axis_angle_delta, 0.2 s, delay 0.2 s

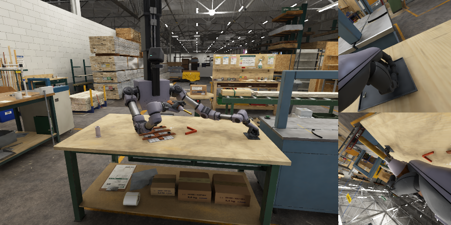R 538 28 1148, -4 80 60, -19 58 -79, 0, tips 35 62 104, 21 37 68, 5 36 69, -11 32 64, -25 29 62. L 542 714 759, 15 -10 -98, -41 -91 4, 0, tips 15 -41 107, 21 -52 109, 5 -44 66, -12 -41 58, -28 -40 53. Base. Camera 1589 -565 1384, -88 41 -26, 42 91 0

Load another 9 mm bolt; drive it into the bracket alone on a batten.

right position: 0.0 0.0 0.1; rotation: -1.00 0.03 0.00 0.3; thumb: -0.1 0.3 -0.1; index: -0.1 0.9 -1.2; middle: 0.2 1.0 -1.0; ring: 0.1 1.2 -1.2; little: 0.0 1.1 -1.6
left position: 0.1 0.0 1.4; rotation: -0.05 0.26 -0.96 0.1; gripper: 0.1; thumb: 0.1 -0.2 -0.1; index: 0.0 0.3 -0.2; middle: 0.0 0.1 0.2; ring: 0.0 0.0 0.2; little: 0.0 0.1 0.2
